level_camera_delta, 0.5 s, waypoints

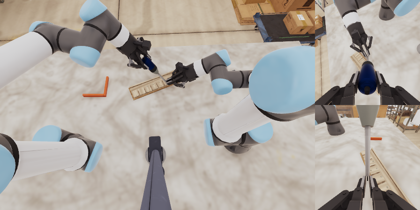R 69 727 466, -80 60 -4, -5 0 100, 10. L -52 563 462, 52 85 1, -29 19 -94, 36. Camera 841, 0 91 41, 100 0 0

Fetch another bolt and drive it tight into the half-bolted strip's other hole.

R516491502500500500499 L495500500501500499490
